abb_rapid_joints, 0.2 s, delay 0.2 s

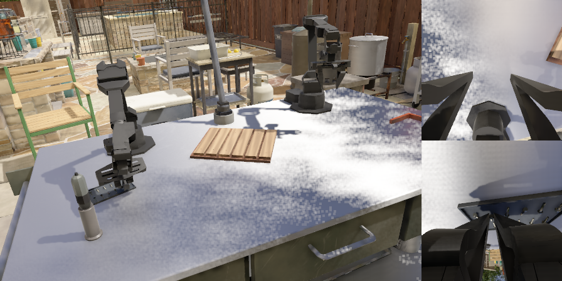R joints -7 33 89 -9 92 -14, 406 -544 21, -57 -9 -81, 16 -99 0, 6. L joints 24 -15 112 0 78 -1, 327 349 191, 7 -4 -100, -42 -91 0, 54. Camera 1384 -551 574, -86 29 -41, 35 93 -8
T_ROB_R: MoveAbsJ [-6.8,32.9,89.4,-9.1,92.2,-13.6], vmax, fine, tool0;
T_ROB_R: g_MoveTo 6.1;
T_ROB_L: MoveAbsJ [24.3,-15.0,112.4,0.1,78.0,-0.7], vmax, fine, tool0;
T_ROB_L: g_MoveTo 54.2;

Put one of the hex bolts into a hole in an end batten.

T_ROB_R: MoveAbsJ [-6.8,31.0,88.5,-9.1,94.8,-14.3], vmax, fine, tool0;
T_ROB_R: g_MoveTo 1.6;
